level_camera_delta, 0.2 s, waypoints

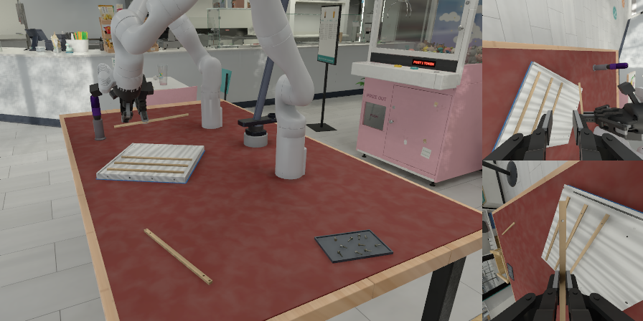R -340 316 1238, 28 81 -52, -27 58 76, 8. L -350 262 1071, -31 76 58, -23 -65 73, 30. Camera 489, 0 36 93, 100 0 0

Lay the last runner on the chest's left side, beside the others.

R507537516532519505492 L531530426474526507500
